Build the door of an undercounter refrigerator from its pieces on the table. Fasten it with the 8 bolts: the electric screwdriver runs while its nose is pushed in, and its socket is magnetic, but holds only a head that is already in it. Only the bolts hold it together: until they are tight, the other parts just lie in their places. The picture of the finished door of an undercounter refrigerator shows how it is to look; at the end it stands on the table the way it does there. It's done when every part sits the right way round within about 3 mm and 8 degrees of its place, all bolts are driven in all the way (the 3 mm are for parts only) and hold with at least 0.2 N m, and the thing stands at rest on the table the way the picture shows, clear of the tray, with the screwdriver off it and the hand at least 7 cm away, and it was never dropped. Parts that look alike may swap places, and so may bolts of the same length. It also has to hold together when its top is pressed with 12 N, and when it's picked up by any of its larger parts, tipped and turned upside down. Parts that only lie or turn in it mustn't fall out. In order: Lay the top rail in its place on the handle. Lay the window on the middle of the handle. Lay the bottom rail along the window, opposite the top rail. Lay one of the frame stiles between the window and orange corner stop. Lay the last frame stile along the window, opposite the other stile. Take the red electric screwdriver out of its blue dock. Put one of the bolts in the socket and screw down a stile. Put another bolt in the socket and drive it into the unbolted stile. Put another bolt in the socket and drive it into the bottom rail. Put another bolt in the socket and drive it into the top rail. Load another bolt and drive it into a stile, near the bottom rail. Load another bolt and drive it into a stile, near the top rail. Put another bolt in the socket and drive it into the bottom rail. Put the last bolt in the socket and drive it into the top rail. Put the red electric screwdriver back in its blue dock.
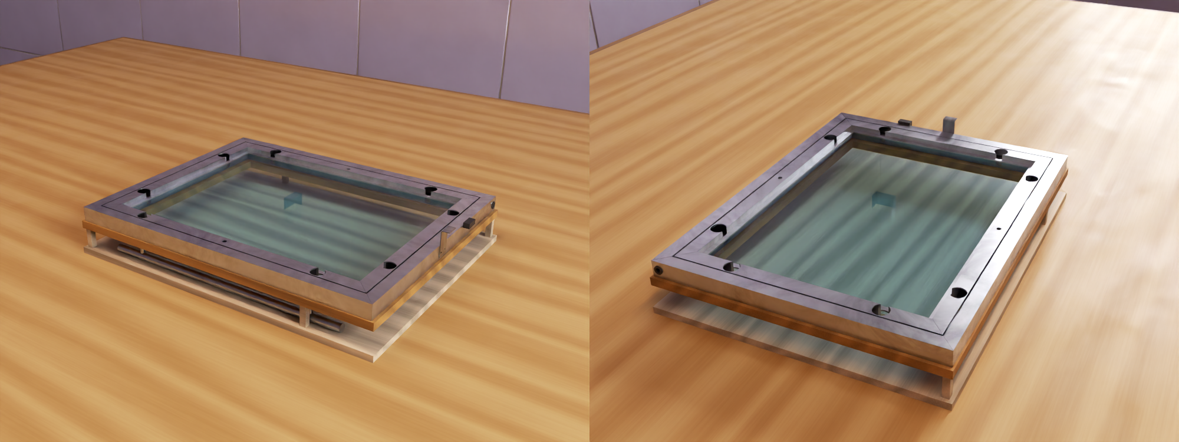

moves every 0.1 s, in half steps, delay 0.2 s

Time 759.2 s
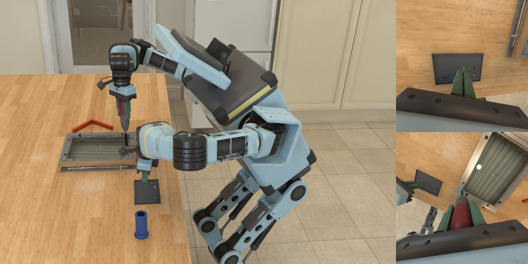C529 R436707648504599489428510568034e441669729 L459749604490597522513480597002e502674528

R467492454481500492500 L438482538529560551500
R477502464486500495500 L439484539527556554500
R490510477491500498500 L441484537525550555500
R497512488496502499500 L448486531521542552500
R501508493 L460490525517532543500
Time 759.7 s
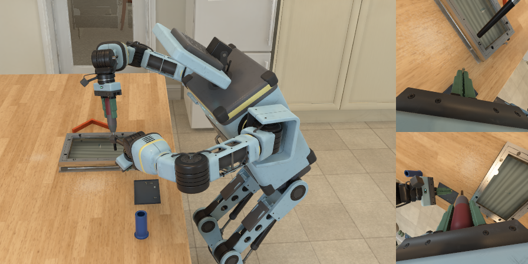C529 R426702634512595471429529564034e439670723 L442743614475578557572476565002e504689524

R500504497 L471494518513524533500
L479496511508516522500
R502498501 L488498506505508514500
hold
hold
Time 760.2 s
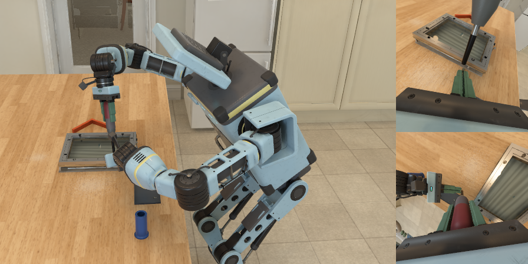C529 R426705632512594469430530564034e438672722 L432741620470559575592498539002e504704526

R500498500
hold
hold
L500498500
hold
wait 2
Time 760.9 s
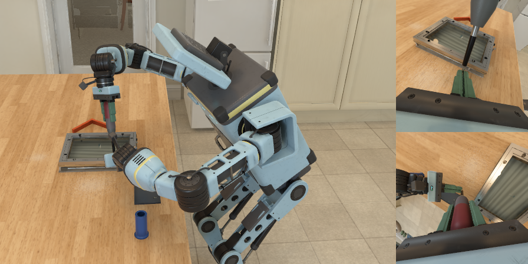C529 R426705632512594469430530564034e438672722 L432740620469557576593500538002e505705526

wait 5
R501500498
R502502497
R504504495
R504504495
R502504497498498499500
R501504498
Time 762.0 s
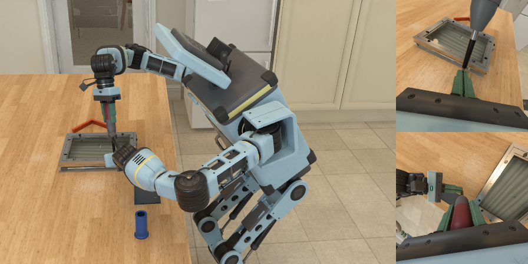C529 R426706632512594469430530564034e438672722 L432740620469557576593500538002e505705526

R500502500498492503500
R500502500495472509500
R501500498493456515500
R501500498494450518500
R503500500494448518500
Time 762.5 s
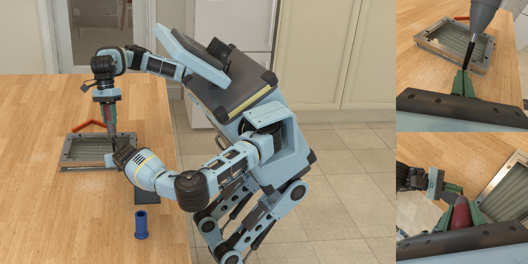C529 R426706631513594468420529552034e438673722 L432741620469558575593500538002e505705526

R503502500492448517500e500504500
R501502498492448517500 Le498496499
R501500498492448517500
R501498498492448517500
R500506500493448515500
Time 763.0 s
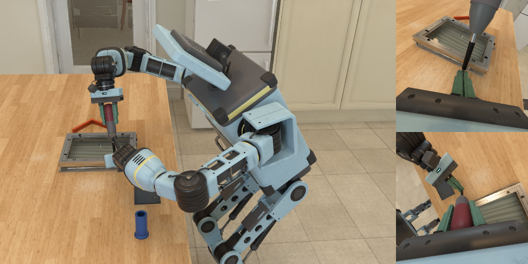C529 R427706631513594468401515506034e437675721 L432740620469558575593500538001e504705526

R500502500492448517500
R501500498492448517500
R503500500492448517500
R503498500492448517500
R502498501492448517500
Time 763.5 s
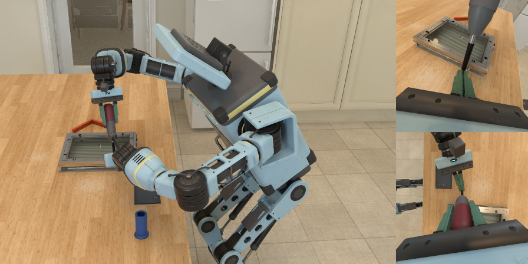C529 R427707631513594469409498458034e437677720 L432740621469558576593500538002e504704526

R502500501492448517500
R502498501495458514500
R500498500497478508500
R501498498499492502500
hold
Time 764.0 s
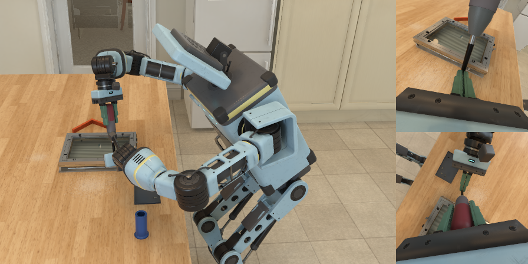C529 R427707631513594468437483424034e436679720 L431740621469557576593500538002e504704526

hold
hold
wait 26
L499502502500500500514
L499502502500500500508
hold
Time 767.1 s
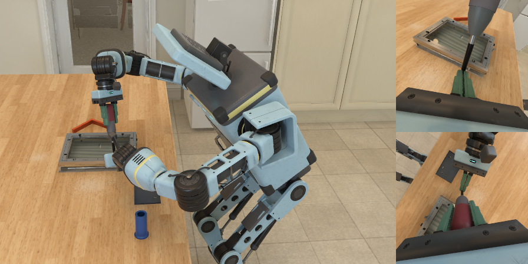C529 R427707631513594469438483423034e436679720 L432740620469557576593500538003e504704526

hold
R499496502
R500494503
R499490504
R498484506
R491478511 L503500500498502503500
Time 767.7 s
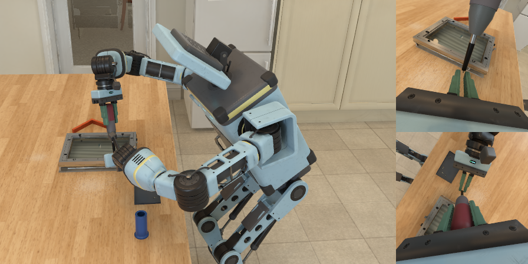C529 R427706631513594468438483423034e436679720 L431741621469557576593500538009e504704526

R482476519502500501500 L506500499494506505500
R469478529506500502500e504482508 L510502500485514509500
R456482537508500503500 L517504501476522517500
R442492546509500505500 L523506500469530524500
R431502556512500504500 L531514499459540529500
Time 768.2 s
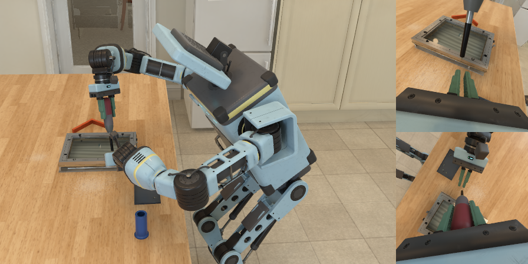C529 R424702636513595470438484423034e437677721 L433741621471560574594506533009e504702526

R424502562514500505500 L535508497456550534500
R421506563512500507500 L538510497453556532500
R421508563512500507500 L540512498451560530500
R421514565515500507500 L540512498452562529500
R421518565515500507500 L539514495456566524500
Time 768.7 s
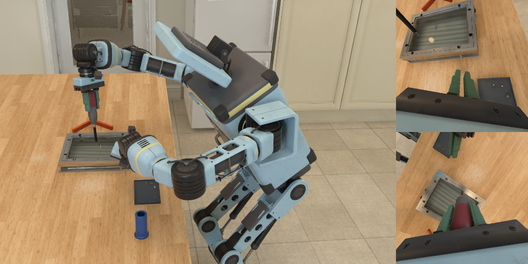C529 R405702651509598480439489421034e438675723 L441743620478578558592536486009e501694528

R421520565514500508500 L539516495457568520500
R425522561512500507500 L539516495458570515500e475466532
R431524553511500506500e496496482 L542516495459572511500
R444526543511500506500 L541518494462572506500
R457522532508500506500 L535516494465572503500
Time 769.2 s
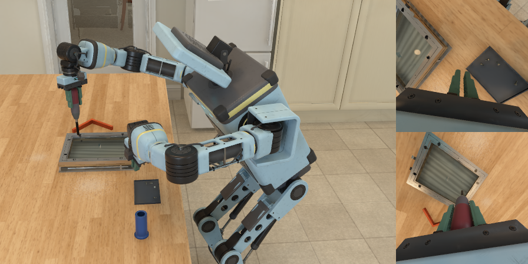C529 R384707668503600493439496421034e437676721 L452747619488594533552534422009e496685535

R473530522506500502500 L534522496468566498500
R485526513 L528524496474554498500
R494520505502500501500 L521526496481540498500
R497512500 L515524497487528497500
R500506500 L510520497492518497500
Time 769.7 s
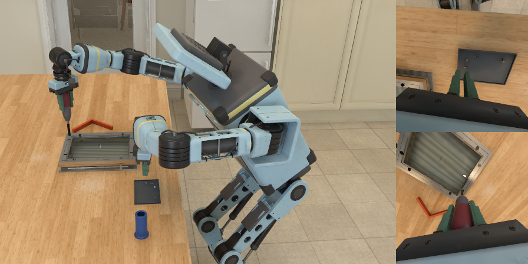C529 R373715677501600499439500421034e436677718 L461753617498600506494506400009e490681544

R500502500 L504518501
L502512501
hold
hold
hold
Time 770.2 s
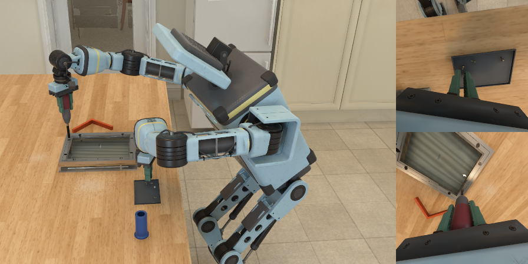C529 R373717677500600499439500421034e436678718 L463758617500600500479500402009e489682547

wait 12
R500500500
R500504500
R502506501
R502504501
R500502500
